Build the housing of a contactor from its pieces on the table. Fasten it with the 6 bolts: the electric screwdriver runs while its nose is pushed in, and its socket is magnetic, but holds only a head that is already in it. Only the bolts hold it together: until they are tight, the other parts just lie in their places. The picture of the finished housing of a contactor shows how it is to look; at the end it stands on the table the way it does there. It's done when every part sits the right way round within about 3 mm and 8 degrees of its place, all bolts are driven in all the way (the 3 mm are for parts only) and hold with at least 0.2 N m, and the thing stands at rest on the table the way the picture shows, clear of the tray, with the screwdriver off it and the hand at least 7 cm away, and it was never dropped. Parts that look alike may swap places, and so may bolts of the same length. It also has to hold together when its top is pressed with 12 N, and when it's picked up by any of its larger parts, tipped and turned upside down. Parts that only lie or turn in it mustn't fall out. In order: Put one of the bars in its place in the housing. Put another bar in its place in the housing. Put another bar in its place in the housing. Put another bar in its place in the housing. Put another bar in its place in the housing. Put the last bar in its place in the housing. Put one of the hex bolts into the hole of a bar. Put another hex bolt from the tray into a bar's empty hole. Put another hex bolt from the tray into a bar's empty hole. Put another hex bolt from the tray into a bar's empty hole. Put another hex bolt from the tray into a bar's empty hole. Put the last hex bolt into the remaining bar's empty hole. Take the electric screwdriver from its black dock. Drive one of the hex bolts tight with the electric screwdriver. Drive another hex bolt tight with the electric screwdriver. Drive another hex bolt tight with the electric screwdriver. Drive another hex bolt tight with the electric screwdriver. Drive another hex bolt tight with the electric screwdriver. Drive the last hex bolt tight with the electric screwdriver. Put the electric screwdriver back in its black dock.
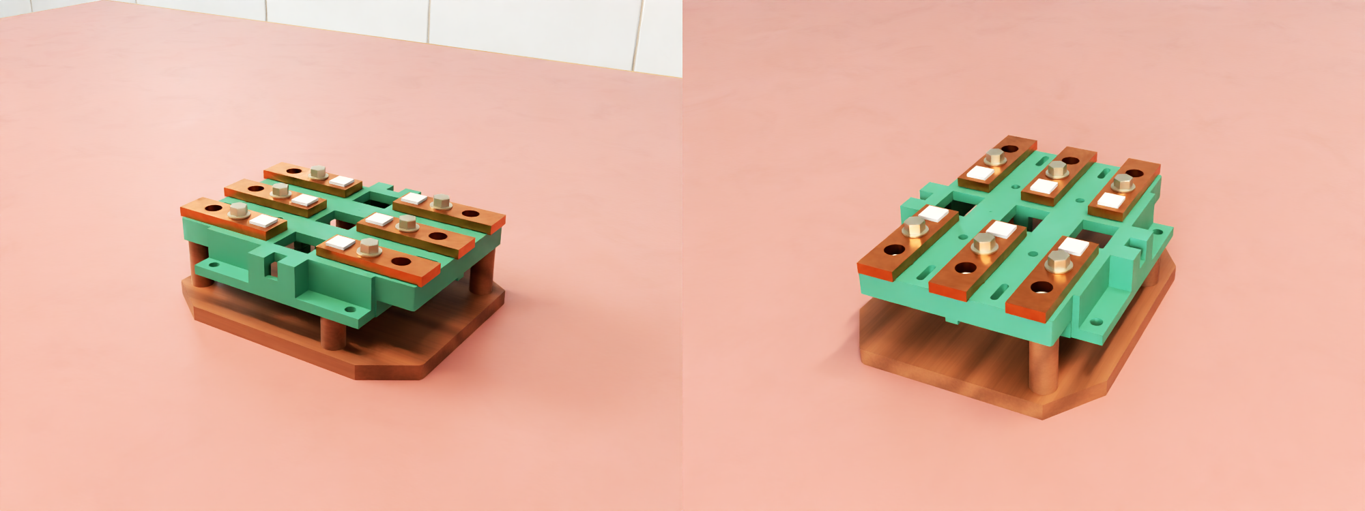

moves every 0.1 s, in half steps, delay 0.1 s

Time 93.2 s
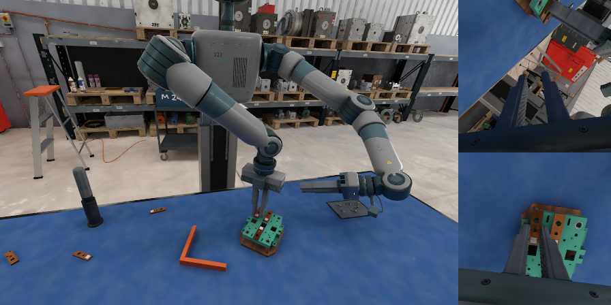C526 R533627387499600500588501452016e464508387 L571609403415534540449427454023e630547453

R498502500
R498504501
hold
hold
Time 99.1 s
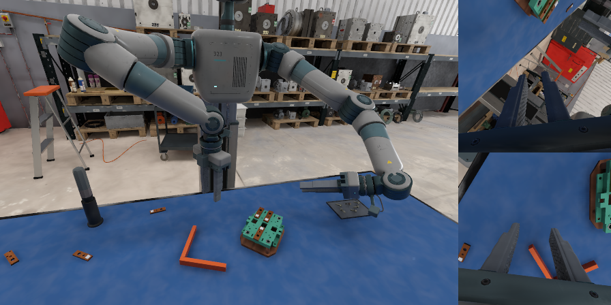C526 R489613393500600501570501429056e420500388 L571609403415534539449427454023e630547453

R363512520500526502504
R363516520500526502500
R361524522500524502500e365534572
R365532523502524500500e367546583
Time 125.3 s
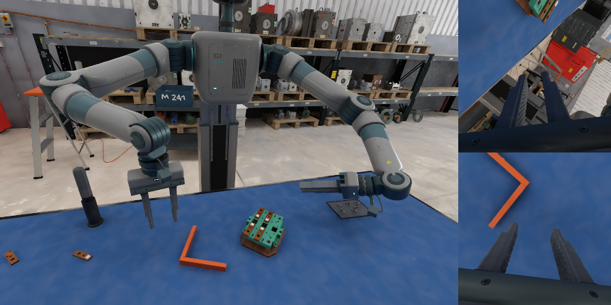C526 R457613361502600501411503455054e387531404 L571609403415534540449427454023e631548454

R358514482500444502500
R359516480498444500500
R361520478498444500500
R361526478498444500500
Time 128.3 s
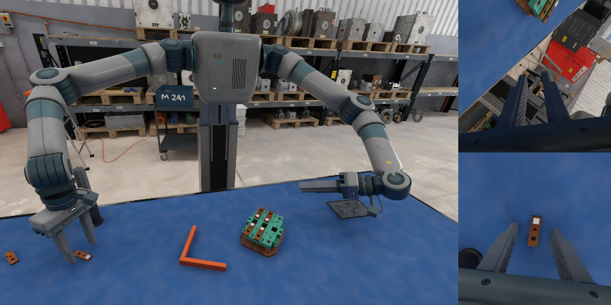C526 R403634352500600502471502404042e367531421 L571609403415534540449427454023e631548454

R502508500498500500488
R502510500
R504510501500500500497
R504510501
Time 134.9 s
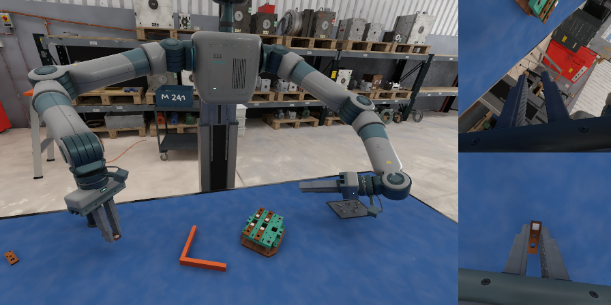C526 R429622356510599496467500406016e367529420 L571609403415534540449427454023e631548454

R641464530496504485500
R639468530496504485500
R639472528496504485500
R639474528496506485500
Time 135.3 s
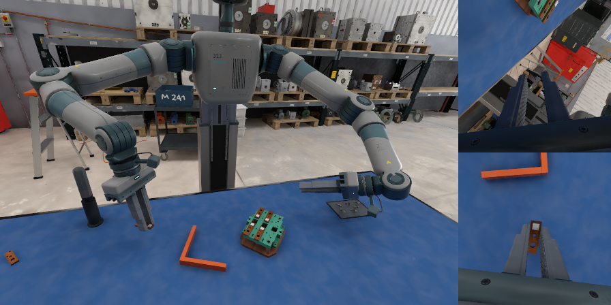C526 R451616360517598493465500406016e372530416 L571609403415534540449427454023e631548453

R638476532496506485500
R640476534495506486500e561522459
R637474536493504486500
R637472536494504484500
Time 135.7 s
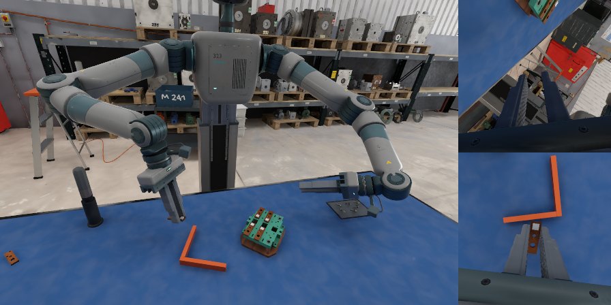C526 R473612365525596490462500408016e381534410 L571609403415534540449427454023e631548454

R637472536496504485500
R637472536496504485500
R640470534496504485500e588524460
R640468534496504485500
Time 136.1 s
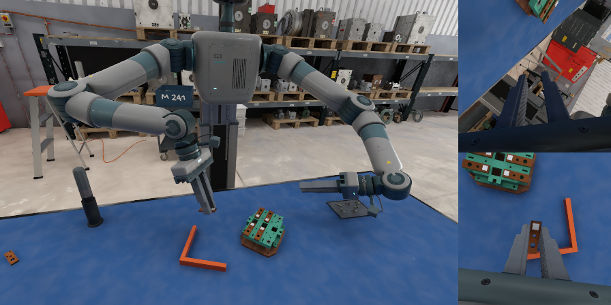C526 R496608370532594487459501409016e392538403 L571609403415534540449427454023e631548454

R640468534496504485500
R640472534496504485500
R640476534496504485500
R640478534496506485500e608528479
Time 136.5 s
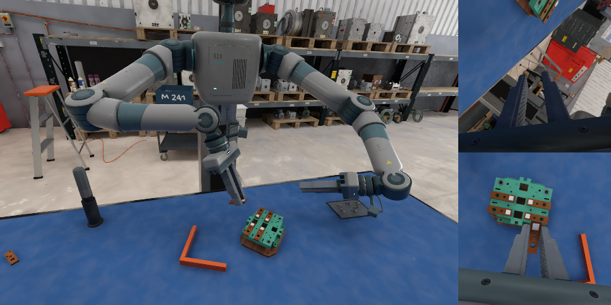C526 R518603375539590484457502410016e407542398 L571609403415534540449427454023e631548454

R638476532496506485500
R636474531496504485500
R629472529496504485500
R619470527496504485500
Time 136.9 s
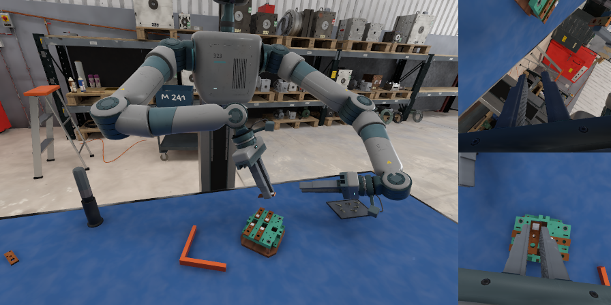C526 R541600380546587481455504411016e425546394 L571609403415534540449427454023e631548454

R603474523495504486500
R585480521497502489500e572508499
R562486515
R540488512
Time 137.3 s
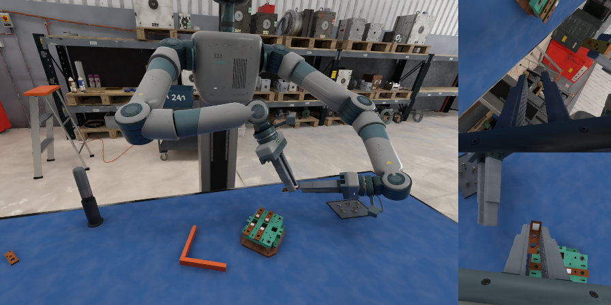C526 R559596384552583478454505412016e440549394 L571609403415534540449427454023e631548454

R523492508499500496500
hold
hold
hold
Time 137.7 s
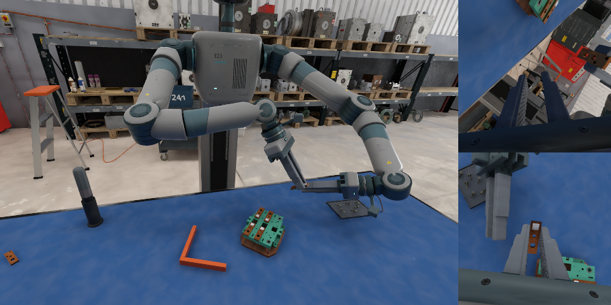C526 R565595385554581477454506412016e445549394 L571609403415534540449427454023e631548454

hold
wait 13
R496498501500498502500
R492502498497494505500
R484510490493482513500
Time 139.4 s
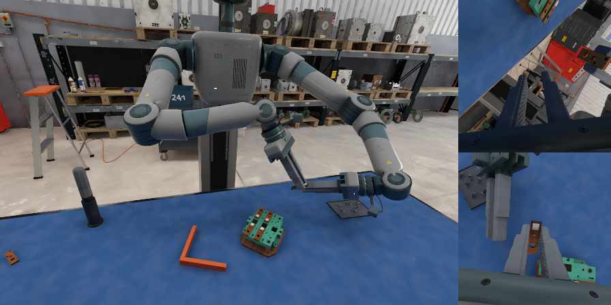C526 R565595385554581477454506411016e445549394 L571609403415534540449427454023e631548454

R475518477486466523500
R463526466482450533500
R453532458480436540500
R445534454479426544500
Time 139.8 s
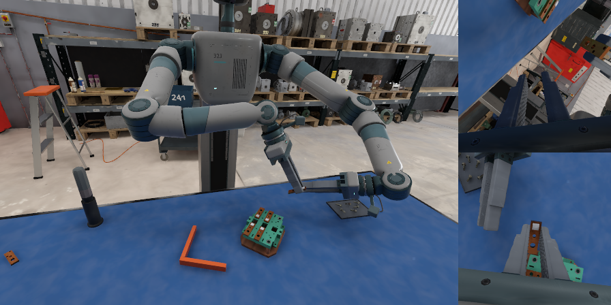C526 R562598382548585480468496405016e445544392 L571609403415534540449427454023e631548454

R442536451481420545500
R440536450483416543500
R442538453488414542500
R441542455492412541500
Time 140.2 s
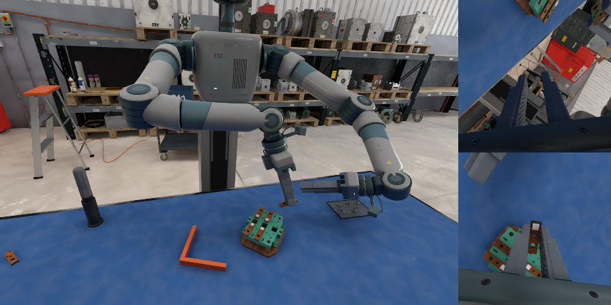C526 R553605374533594487513482402016e446534389 L571609403415534540449427454023e631548454

R444546460494410540500
R449550463497412536500
R456556471500414533500
R466560479504426528500
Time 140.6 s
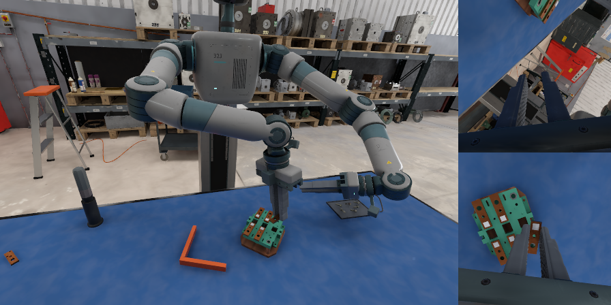C526 R545612367515599496561488422016e451530388 L571609403415534540449427454023e631548454

R474560488503442521500
R483552494503462515500
R490538500502478507500
R496522501
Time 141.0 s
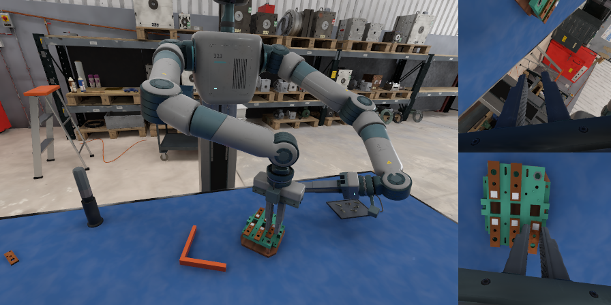C526 R540622364502600501585499448016e459532389 L571609403415534540449427454023e631548454

R498508501500496500500
hold
hold
hold
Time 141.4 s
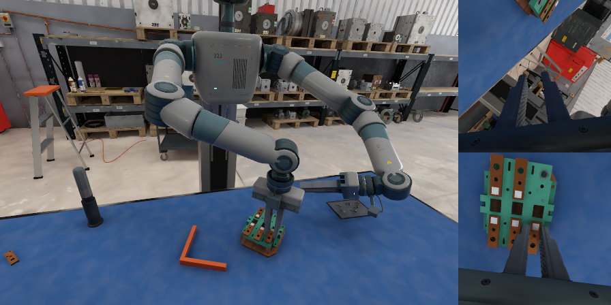C526 R540625364501600502588500452016e461534390 L571609403415534540449427454023e631548454

hold
hold
R498498501
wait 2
R498500500
R499500498500500502500
R499504498
R498506500
R498506501
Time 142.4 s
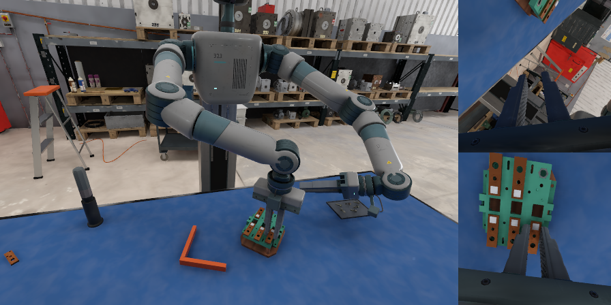C526 R540626364500600502588501452016e461534390 L571609403415534540449427454023e631548454

R498506501
hold
R498502500
hold
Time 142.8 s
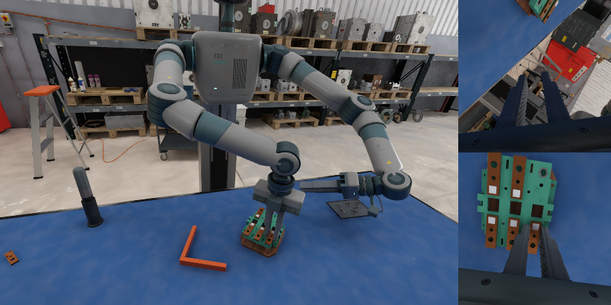C526 R540627364500600502588501452016e462534390 L571609403415534540449427454023e631548454

R500500502
R499500504
R497502505
R495502505
R492502500
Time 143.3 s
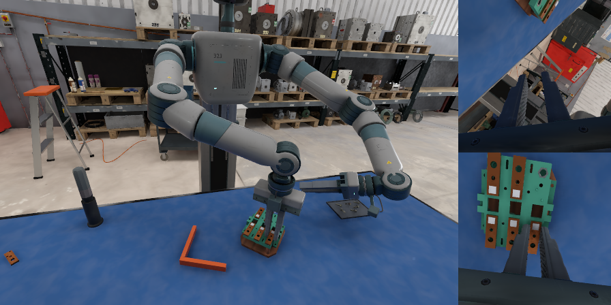C526 R540627364500600502588501452016e462534390 L571609403415534540449427454023e631548454

hold
R496502499
hold
R500502500
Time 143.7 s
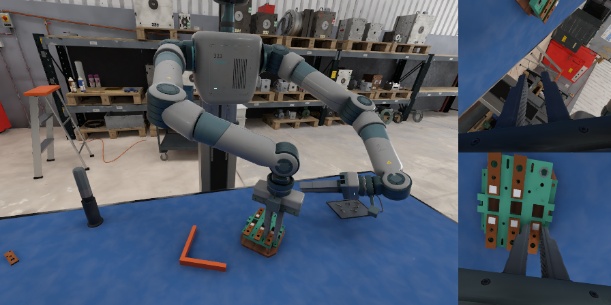C526 R540627364500600502588501452016e462535390 L571609403415534540449427454023e631548454

R498502501
hold
R498502501
hold
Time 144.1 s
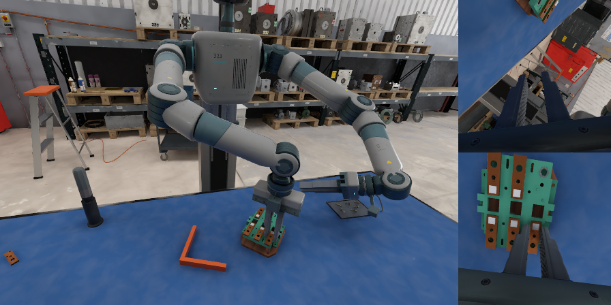C526 R540627364500600502588501452016e462535390 L571609403415534540449427454023e631548454

hold
hold
hold
hold
hold
hold
hold
hold
hold
hold
hold
hold
hold
hold
hold
hold
hold
hold
hold
hold
R498502501500500500500
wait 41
R498502501500500500515
R498502501500500500506
hold
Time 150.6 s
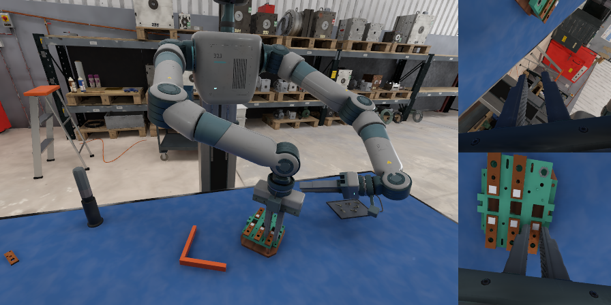C526 R540627364499600502588501452023e462535390 L571609403415534540449427454023e631548454

hold
R498498501
R498492501
R493480494500502500500
R485464484500506500500
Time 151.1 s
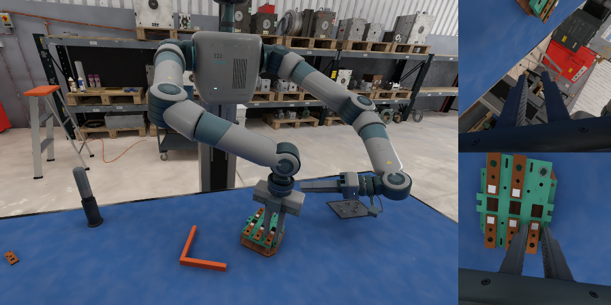C526 R540627363499600501588501452022e462535390 L571609403415534540449427454023e631548454

R467454467500514500500
R445450454500522500500
R419450445500528500500
R394456445500532500500
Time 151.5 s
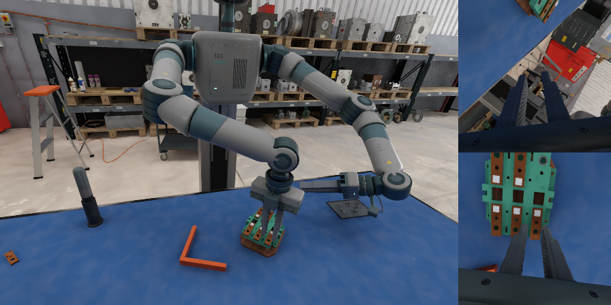C526 R536621359499600501584501447022e459531389 L571609403415534540449427454023e631548454

R374466451500534500504
R363472454500534500500
R360480460500536500506
R358486465500536500500
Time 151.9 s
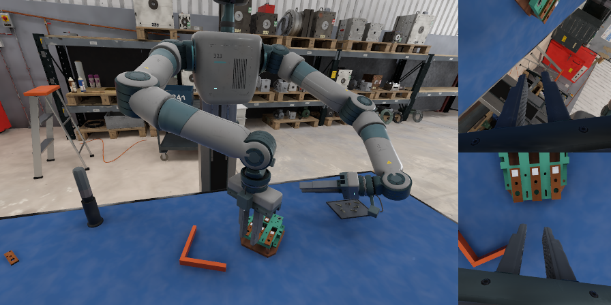C526 R518615350500600501573501432026e443527387 L571609403415534540449427454023e631548454

R356490473500536500503
R355492477500536502500
R354494481501536502504
R356496483501534502500
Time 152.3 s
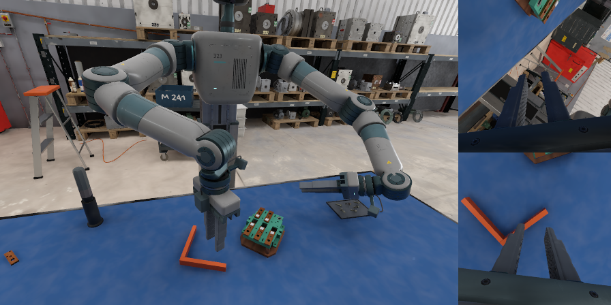C526 R495614345500600501558501419033e424525389 L571609403415534540449427454023e631548454

R355498485502534500503
R355498485500536500500
R353498485500536500504e409490533
R355500487500536500500
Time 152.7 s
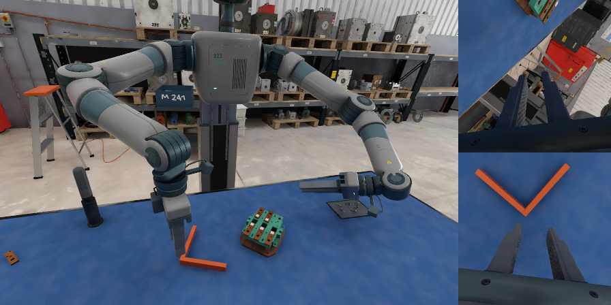C526 R472613342500600502541502409040e406524393 L571609403415534540449427454023e631548454

R354502489500536502503
R354504491500536502500
R353504493500536502504
R354502497500536500500
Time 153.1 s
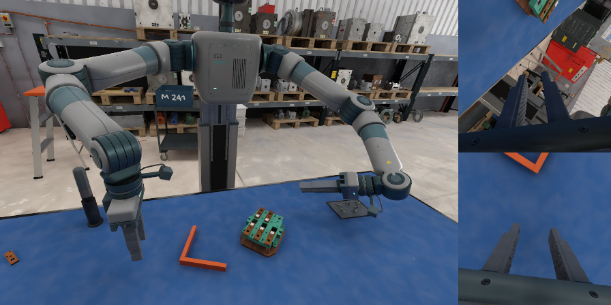C526 R448614339500600502522502402047e392523400 L571609403415534540449427454023e631548454

R354502499500536500503
R355502502500534500500
R356504500500534502504
R355506502500536502500
